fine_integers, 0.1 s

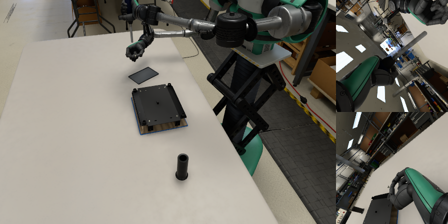R 473 -295 157, 26 96 -12, 95 -28 -12, 0, tips 18 40 105, 19 52 107, 7 45 63, -10 43 56, -22 42 51. L 538 -322 388, 79 -61 -7, 62 78 13, 0, tips 35 -64 102, 20 -38 67, 6 -37 67, -9 -33 63, -22 -32 60. Base. Camera 865 750 819, -36 -64 -68, -88 48 1
47304,-29504,15749,-15515,-10396,-12507,0,1809,3987,10528,1934,5223,10735,657,4490,6275,-991,4271,5570,-2190,4191,5107,53786,-32174,38849,6408,15308,-4038,0,3487,-6414,10247,1998,-3836,6699,551,-3709,6690,-924,-3325,6254,-2216,-3169,5954,0,0,0

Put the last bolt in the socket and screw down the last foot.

47749,-29031,17527,-13903,-9938,-13263,0,1811,4382,10323,1969,4846,10512,659,4417,6334,-1000,4290,5535,-2158,4191,5113,53754,-32150,38859,6428,15347,-4039,0,3463,-6503,10167,2083,-4530,5895,548,-4615,5798,-1027,-4322,5346,-2208,-4090,4585,-1,-5,0
